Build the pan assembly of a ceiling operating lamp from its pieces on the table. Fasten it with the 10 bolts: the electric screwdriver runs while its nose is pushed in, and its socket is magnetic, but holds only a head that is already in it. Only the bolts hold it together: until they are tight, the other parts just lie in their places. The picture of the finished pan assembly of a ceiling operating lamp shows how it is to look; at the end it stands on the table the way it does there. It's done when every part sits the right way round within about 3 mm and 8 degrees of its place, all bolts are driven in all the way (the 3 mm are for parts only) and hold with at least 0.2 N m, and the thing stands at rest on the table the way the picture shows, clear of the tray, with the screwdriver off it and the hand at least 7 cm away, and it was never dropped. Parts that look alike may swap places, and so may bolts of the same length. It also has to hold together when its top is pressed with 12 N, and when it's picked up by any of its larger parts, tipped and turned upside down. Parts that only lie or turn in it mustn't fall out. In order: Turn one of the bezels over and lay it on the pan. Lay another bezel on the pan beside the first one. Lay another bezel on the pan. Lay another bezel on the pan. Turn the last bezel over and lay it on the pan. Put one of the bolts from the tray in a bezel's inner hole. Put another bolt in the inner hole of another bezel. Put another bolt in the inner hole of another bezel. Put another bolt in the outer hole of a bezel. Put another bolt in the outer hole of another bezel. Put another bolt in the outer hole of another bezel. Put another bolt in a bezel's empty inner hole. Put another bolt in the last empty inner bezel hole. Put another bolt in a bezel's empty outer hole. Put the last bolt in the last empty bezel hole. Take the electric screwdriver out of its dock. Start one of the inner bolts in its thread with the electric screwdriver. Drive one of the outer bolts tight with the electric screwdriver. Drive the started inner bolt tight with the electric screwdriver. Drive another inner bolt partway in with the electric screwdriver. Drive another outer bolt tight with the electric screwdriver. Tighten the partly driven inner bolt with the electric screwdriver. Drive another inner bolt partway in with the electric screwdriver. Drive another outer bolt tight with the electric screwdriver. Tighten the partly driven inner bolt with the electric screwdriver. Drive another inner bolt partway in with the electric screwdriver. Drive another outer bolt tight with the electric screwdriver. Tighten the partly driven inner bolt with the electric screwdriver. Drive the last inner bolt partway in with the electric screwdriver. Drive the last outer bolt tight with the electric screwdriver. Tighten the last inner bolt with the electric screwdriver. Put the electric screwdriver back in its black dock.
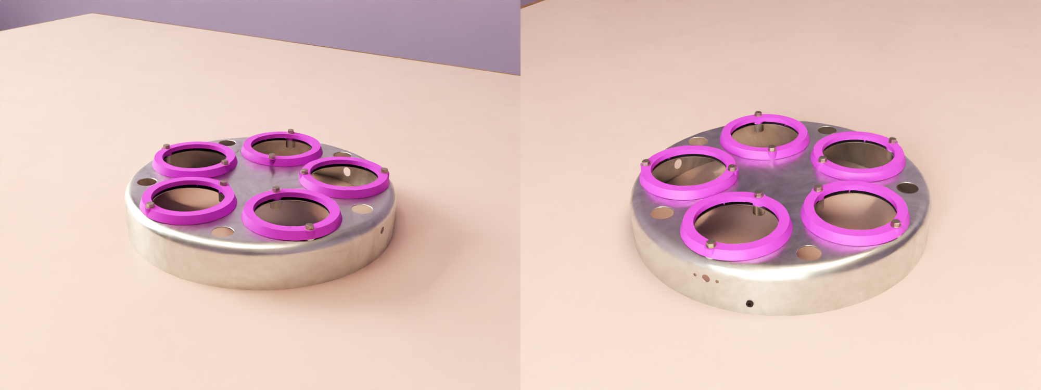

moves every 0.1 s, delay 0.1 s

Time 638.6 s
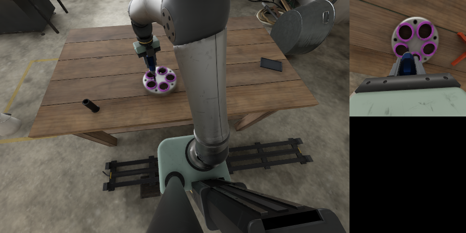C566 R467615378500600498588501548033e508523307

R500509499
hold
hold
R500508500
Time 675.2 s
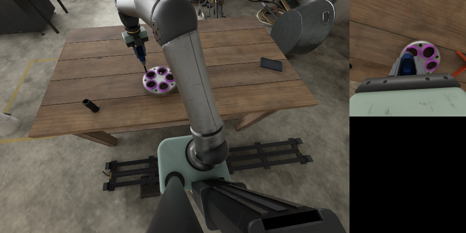C566 R451615397500600499587500548033e500537325

hold
hold
hold
hold
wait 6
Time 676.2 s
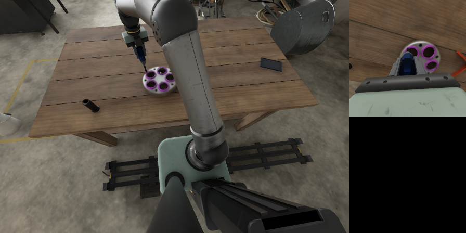C566 R451615397500600499587500548033e500537325

hold
R501509500499500501500
R503508501498500503500
R507506503496500506500
R511505505494500510500
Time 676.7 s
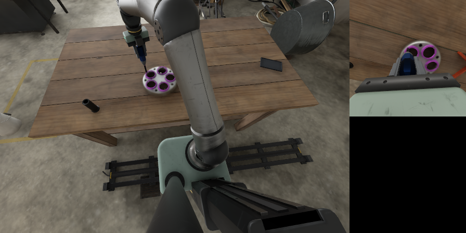C566 R452615397497600497587504548033e501536325

R514505507493501513500
R515506507493501513500
R515508507493500513500
R515510507492500513500
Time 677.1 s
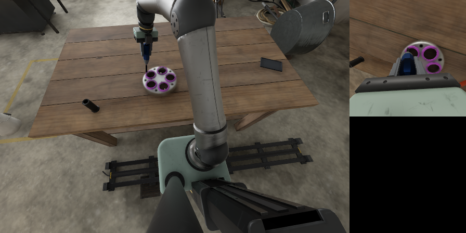C566 R458615400476596487584527546033e510536330

R514510508493500512500
R512509507494500511500
R511508506495500509500
R508507504497500506500
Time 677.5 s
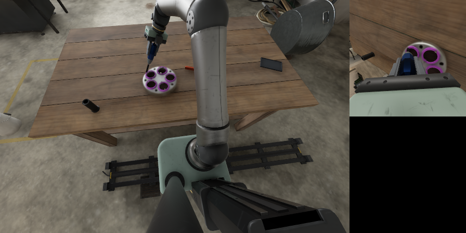C566 R464617403457587477577549542033e520540337

R507501503499500503500
R506494502
R505490498502500494500
R502485491505500489500
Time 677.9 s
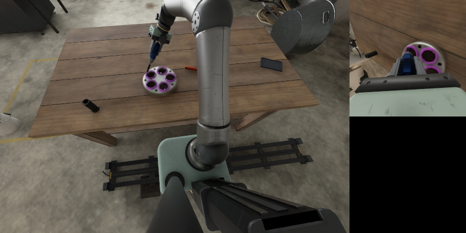C566 R467615404456586476576551541033e523541337

R499485486508500485500
R497487482510500482500
R496489480510500481500
R495490478509500481500
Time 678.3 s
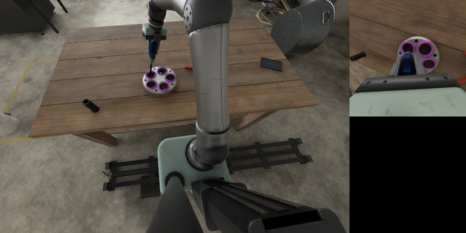C566 R466611396480597489585523547033e516531325

R496493481508500483500
R497496485506500487500
R499499491504500492500
R499501496
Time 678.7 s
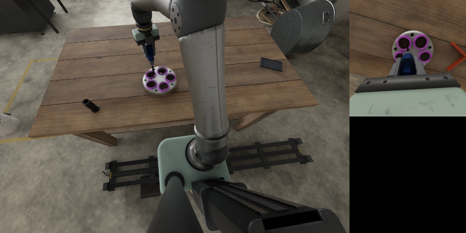C566 R465609390500600499588501548033e510527317

hold
hold
hold
hold
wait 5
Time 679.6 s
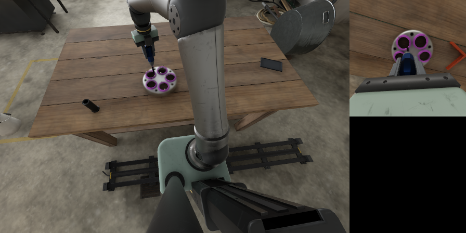C566 R465610390500600499588501548033e510527316

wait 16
R501500499
R501501498
R501502497
R502503497
R501503497
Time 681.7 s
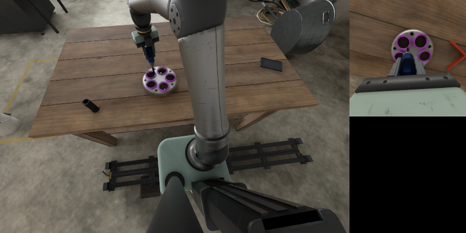C566 R465611389500600499588501548033e510527316

R500503499
R500502500
R500501500
hold
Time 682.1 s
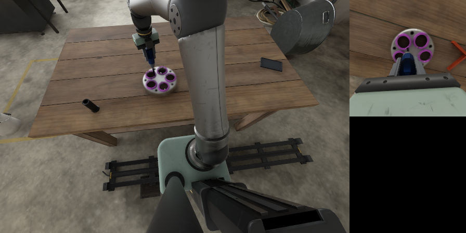C566 R465613388500600499588501548033e510527316

hold
hold
hold
hold
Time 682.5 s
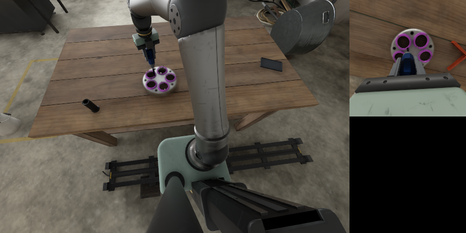C566 R465613388500600499588501548033e510527316

hold
hold
hold
R501499500
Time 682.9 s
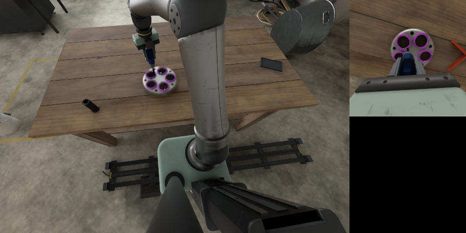C566 R465613388500600499588501548033e510527316

hold
R501499500
hold
hold
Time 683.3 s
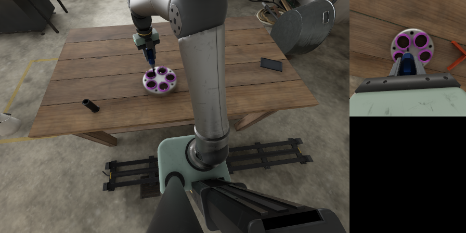C566 R465613388500600499588501548033e510527316

hold
hold
hold
hold
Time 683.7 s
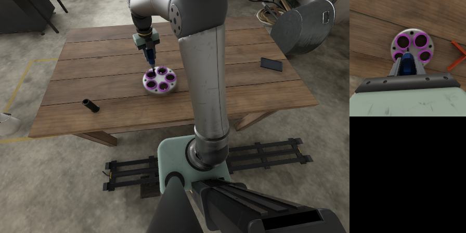C566 R465613388500600499588501548033e510527316

hold
R500502500
R500505500
R501506500
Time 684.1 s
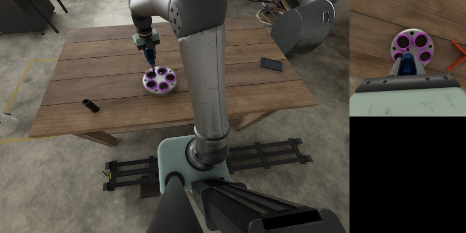C566 R465614388500600499588501548033e510527316

R501508500
hold
R500506500
R500507500
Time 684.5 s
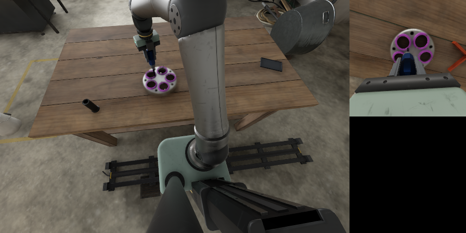C566 R465615389499600499588501548033e510527317

R500508500
hold
hold
R501509500
